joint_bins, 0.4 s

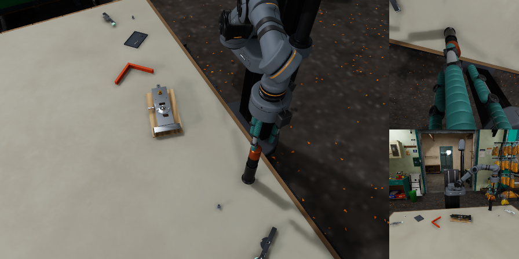R joints -32 -37 38 57 -32 102 -22, 349 495 259, 0 0 -100, 87 -50 0, 54. Torso joints 720. Base. Camera 743 882 1025, -25 -53 -81, -90 45 -2

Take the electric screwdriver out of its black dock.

131 124 129 132 131 120 132 108 128 128 128 128
